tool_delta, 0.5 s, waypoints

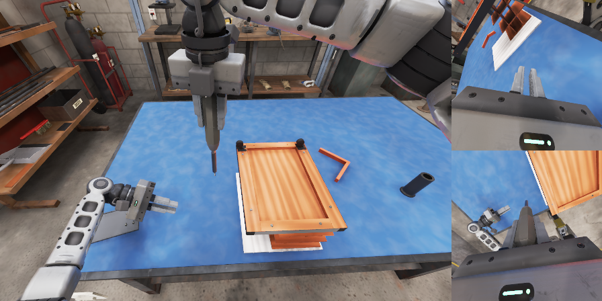R -28 210 293, -1 100 0, 98 1 -21, 29. L -168 529 275, 90 44 -1, -37 74 -56, 12. Base. Head 0 45. Camera 1366, 0 71 71, 100 0 0

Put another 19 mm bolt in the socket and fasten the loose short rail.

R580579497500500500471 L492521452470494582500 B500500500 E500500
